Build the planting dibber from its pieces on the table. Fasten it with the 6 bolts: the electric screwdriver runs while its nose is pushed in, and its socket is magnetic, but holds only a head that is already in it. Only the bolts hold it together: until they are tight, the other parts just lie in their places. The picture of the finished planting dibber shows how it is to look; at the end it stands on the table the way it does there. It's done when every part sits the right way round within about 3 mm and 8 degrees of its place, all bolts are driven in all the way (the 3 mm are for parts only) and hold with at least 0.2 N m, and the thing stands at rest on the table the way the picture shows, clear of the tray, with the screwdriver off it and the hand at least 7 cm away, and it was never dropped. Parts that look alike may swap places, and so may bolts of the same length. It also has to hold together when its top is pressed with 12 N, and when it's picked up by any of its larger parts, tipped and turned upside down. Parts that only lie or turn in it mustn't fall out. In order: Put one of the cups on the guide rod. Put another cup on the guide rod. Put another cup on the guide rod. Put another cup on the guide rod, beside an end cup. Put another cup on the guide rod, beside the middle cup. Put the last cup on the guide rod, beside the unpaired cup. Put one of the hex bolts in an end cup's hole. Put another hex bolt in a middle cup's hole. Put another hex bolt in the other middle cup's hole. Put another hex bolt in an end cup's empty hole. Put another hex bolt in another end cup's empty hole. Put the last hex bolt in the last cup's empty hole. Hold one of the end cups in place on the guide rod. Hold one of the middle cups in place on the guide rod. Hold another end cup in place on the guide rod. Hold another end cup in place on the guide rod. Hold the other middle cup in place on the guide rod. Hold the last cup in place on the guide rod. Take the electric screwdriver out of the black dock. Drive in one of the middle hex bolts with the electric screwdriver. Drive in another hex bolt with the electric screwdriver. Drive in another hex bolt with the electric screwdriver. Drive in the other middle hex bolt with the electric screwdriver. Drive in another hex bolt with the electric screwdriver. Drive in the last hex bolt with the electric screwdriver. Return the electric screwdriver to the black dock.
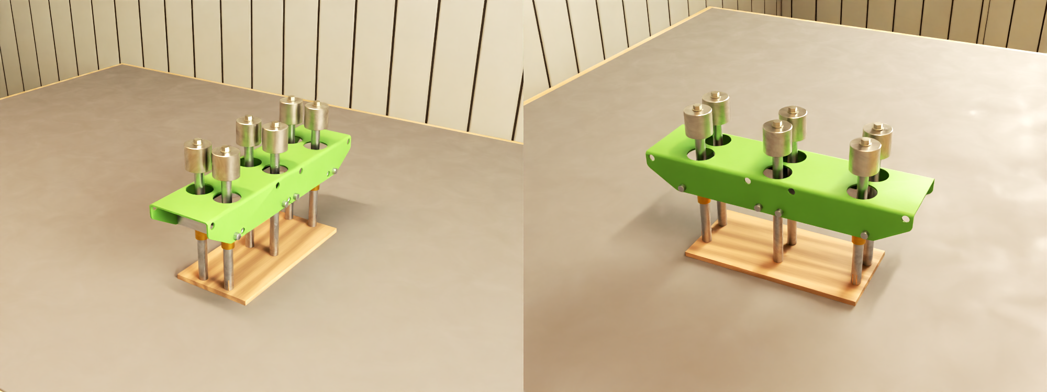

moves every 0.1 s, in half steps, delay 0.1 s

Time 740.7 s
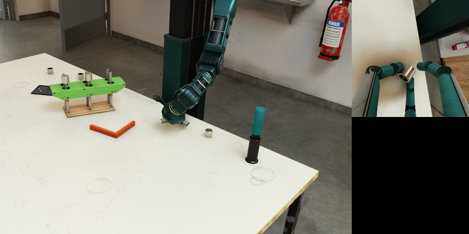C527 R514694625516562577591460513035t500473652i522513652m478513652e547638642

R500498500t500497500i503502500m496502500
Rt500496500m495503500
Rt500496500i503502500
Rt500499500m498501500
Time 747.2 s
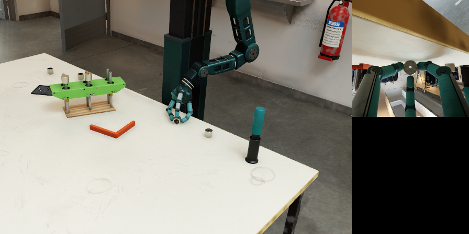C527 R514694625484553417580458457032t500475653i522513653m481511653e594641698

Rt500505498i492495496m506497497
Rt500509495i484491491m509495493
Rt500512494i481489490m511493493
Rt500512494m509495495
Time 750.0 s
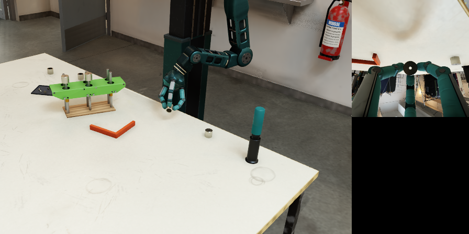C527 R504680628486571431581468451024t500476652i521512652m489507649e583646691

R417438525547494498500i484488491
R418442523549494497500i484488491
R417446521549494497500i485488491
R419446520549494497500i485488491
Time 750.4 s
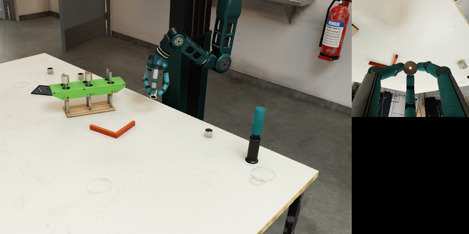C527 R487668635490590458583484446023t500476652i521512652m489507649e556648676

R424446521549494497500i485488491
R424448521549494497500i485488491
R425452523547494498500i485488491
R423454522547494498500i485487491
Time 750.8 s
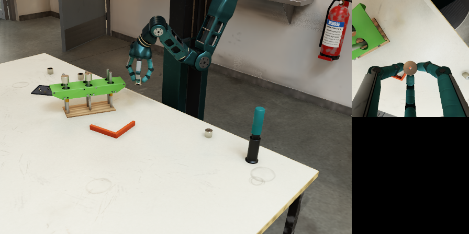C527 R470657640494600492585501447023t500476652i520512652m489507649e533641662

R423460522547494498500i485487491
R423466522547494498500i485487492m503498499
R425474523546494499500i485487492
R433488521539494500500i485487492
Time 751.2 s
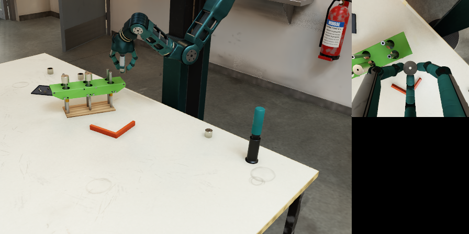C527 R453649646497596527587516454023t500476652i520512652m489507649e518630652

R445502516532494500500i485487491
R464516510522496501500i485487491
R481522504510498501500i485487491
R494516501503498501500i485487491
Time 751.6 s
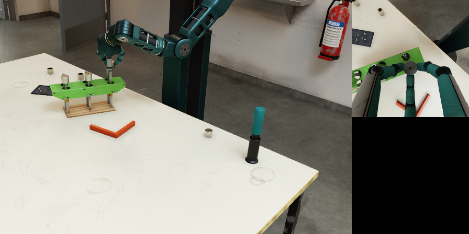C527 R442648650497587549589525462023t500477652i520512652m489507650e512624648

Ri485487491
Ri485487491m502498499
Rt501513494i485487491
Rt501513494i485487491
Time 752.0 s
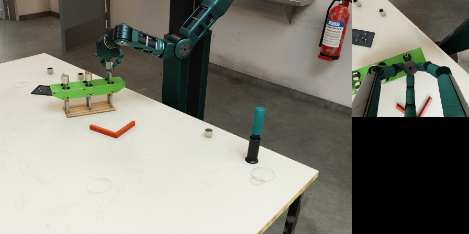C527 R441650651496586551589526463023t500477652i520512652m489507650e512624648

Rt501513494i485487491
Rt501513494i485487491
Rt501513494i485487491
Rt501513494i485487491m502499499
Rt501513494i485486491
Rt501513494i485486491
Rt501513494i485486491
Rt501513494i485486491
Rt501513494i485486491
Rt501513494i485486491
Rt501513494i485486491m501499499
Rt501513494i486486491
R500502500i486486491
R500512500t501513494i486486491
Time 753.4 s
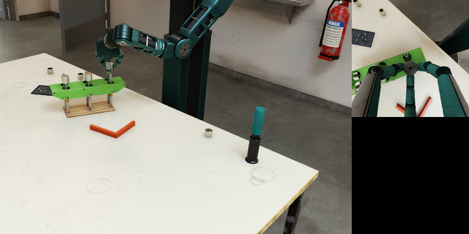C527 R441650651496586550589526463024t500477652i520512652m488507650e512624648

R501524502498500501500t501514494i486486492
R500528500t501514494i486486492
R502528499t501514494i486486491
R502522499t501514494i486486491
